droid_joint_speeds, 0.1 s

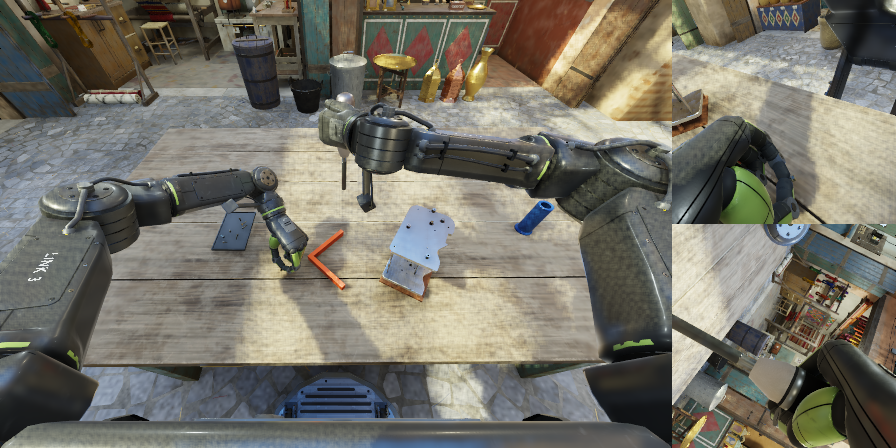R joints 92 28 -85 112 24 -70 -5, 586 -31 320, 88 -35 -30, 34 94 -9, 0, tips 15 42 123, 21 48 124, 4 46 122, -12 47 122, -27 89 109. L joints 81 27 -107 69 136 -86 -84, 396 128 44, -40 15 -90, 52 85 -10, 0, tips 18 -39 106, 20 -51 108, 7 -45 63, -10 -43 56, -22 -42 51. Torso joints 373. Base. Head 0 50. Camera 101 0 577, 64 0 -77, 0 -100 0

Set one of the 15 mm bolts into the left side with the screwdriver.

[0.00, 0.00, 0.00, 0.00, -0.01, 0.00, 0.00, 1.00, 0.000, 0.000, 0.000, 0.000, 0.000, 0.000, 0.000, 0.000, 0.000, 0.000, 0.000, 0.000, 0.000, 0.000, 0.000, 0.02, 0.07, -0.04, -0.02, 0.11, 0.09, 0.20, 1.00, 0.000, 0.000, 0.000, 0.000, 0.000, 0.000, 0.000, 0.000, 0.000, 0.000, 0.000, 0.000, 0.000, 0.000, 0.000, 0.003, 0.000, 0.000, 0.00, 0.00, 0.00]
